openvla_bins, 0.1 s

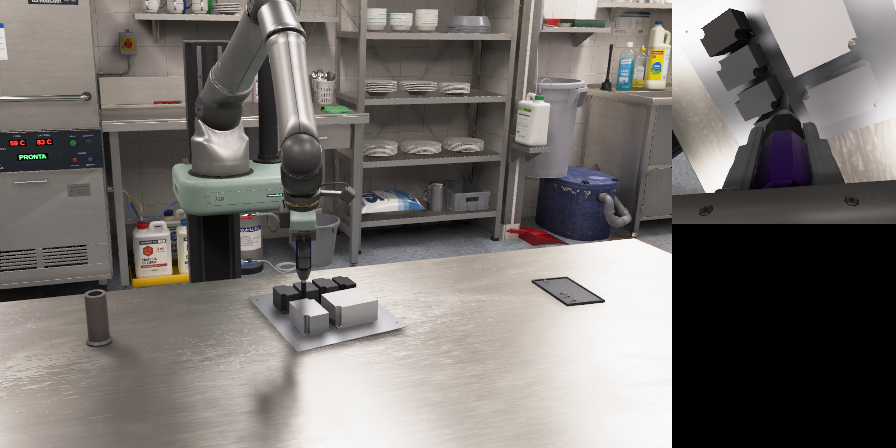R -64 65 1365, 0 85 52, 7 52 -85, 31. Base. Camera 595, 2 -96 -29

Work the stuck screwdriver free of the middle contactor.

128 129 128 130 127 128 3 128 128 128
